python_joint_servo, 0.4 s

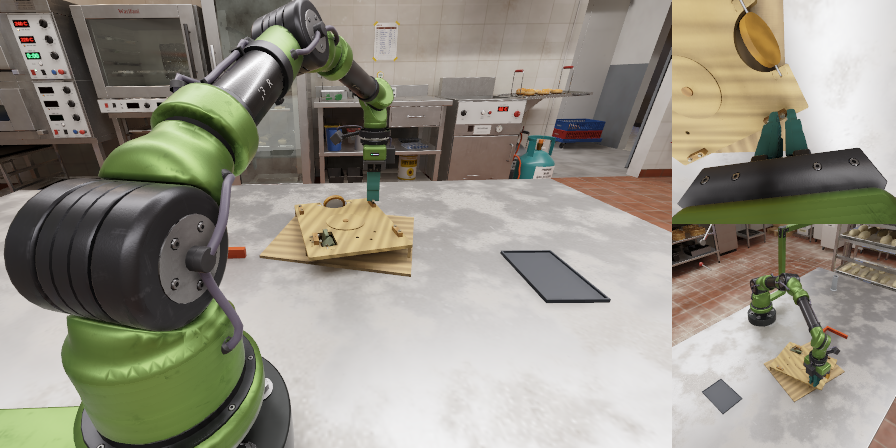R joints 16 59 -18 52 -8 84 43, 532 -231 58, 0 -1 -100, 99 -12 0, 11. Camera -174 -122 314, 90 -2 -43, -3 -100 -1
arm.servo_j([0.272, 1.031, -0.312, 0.909, -0.142, 1.459, 0.745])
arm.gripper.move(0.011)

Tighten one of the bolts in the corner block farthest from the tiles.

arm.servo_j([0.327, 1.030, -0.190, 0.889, -0.248, 1.456, 0.193])
